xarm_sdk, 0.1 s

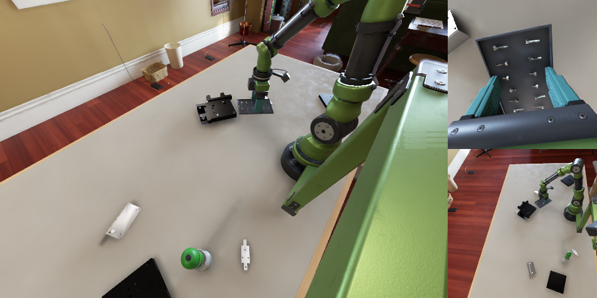R 290 -82 93, 0 -1 -100, -67 74 -1, 72. Camera 28 444 537, 38 -45 -81, -76 -65 0
arm.set_servo_cartesian([289.6, -82.1, 92.6, -179.6, 0.0, -137.6])
arm.set_gripper_position(648)

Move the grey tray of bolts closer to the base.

arm.set_servo_cartesian([296.7, -40.6, 95.3, -179.5, 0.5, -138.0])
arm.set_gripper_position(850)
